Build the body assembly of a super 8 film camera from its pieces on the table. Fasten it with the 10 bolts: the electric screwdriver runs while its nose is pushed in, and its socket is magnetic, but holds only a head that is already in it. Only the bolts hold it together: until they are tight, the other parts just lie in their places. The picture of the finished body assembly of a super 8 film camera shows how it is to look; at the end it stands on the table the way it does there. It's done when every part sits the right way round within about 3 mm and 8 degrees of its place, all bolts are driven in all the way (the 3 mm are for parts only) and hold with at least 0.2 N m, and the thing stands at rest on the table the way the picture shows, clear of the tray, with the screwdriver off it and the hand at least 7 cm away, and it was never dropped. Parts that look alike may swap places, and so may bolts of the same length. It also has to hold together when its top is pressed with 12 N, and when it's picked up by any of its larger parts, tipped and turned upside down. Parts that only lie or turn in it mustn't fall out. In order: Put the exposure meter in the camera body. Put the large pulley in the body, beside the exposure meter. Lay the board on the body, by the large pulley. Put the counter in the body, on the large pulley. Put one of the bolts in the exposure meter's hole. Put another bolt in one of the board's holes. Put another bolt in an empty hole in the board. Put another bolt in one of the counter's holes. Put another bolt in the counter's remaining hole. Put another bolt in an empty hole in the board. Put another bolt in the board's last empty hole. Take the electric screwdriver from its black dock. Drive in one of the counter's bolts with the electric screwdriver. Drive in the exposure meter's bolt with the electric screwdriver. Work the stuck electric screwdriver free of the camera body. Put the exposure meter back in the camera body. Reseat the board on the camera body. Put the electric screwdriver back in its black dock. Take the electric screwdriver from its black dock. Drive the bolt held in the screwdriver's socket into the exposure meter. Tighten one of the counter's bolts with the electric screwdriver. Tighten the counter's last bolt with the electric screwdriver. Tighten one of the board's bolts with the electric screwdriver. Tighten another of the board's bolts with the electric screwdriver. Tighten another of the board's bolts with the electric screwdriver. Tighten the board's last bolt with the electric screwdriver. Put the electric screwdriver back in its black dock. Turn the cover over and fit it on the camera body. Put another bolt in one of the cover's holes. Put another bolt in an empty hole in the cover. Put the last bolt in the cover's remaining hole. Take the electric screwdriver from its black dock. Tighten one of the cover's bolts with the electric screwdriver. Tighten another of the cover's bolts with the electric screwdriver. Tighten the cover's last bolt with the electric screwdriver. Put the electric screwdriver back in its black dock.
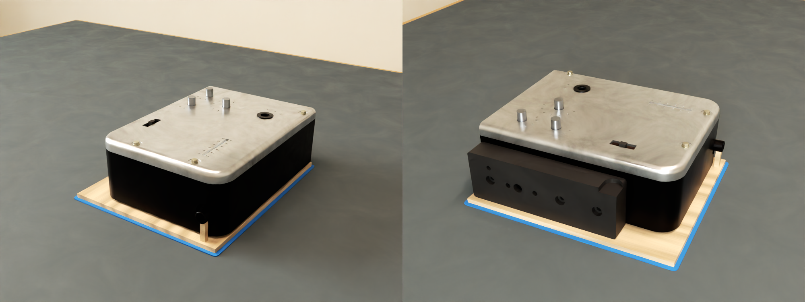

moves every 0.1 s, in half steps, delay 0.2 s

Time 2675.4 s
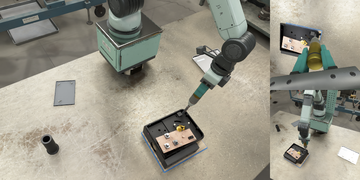C553 R573649361487599503564506577033e536541406

hold
hold
hold
R506502499499500498500
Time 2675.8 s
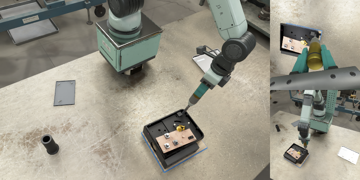C553 R573649361486599504564506577033e536541406

R509502499498500501500
R507500500497500499500
R504500502495500496500
R500498504494500494500
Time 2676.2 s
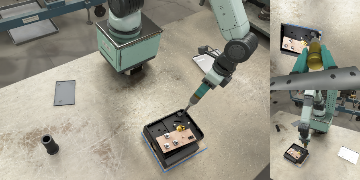C553 R573649362484599504564507577033e537542406

R499498506493498493500
R496498505492498491500
R495498508492500491500
hold
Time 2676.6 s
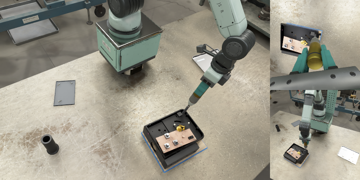C553 R573649363487599500564508577032e536540408

R500498500
R506498499499498498500
R510498496501500502500
R511500495500500504500
